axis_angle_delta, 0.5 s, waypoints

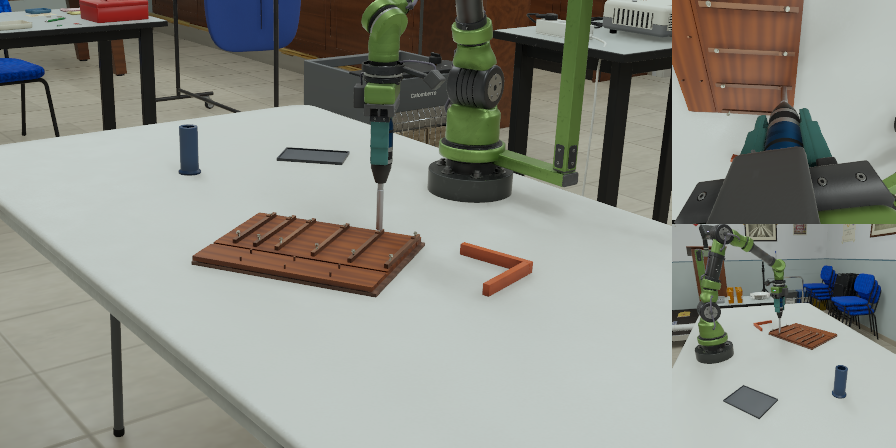R 347 145 161, 0 1 -100, -70 -71 0, 38. Camera 1341 1396 598, -55 -76 -33, -81 58 2

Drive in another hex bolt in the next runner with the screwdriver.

position: 0.0 0.0 -0.6; rotation: -0.66 -0.69 0.29 0.1; gripper: 0.0
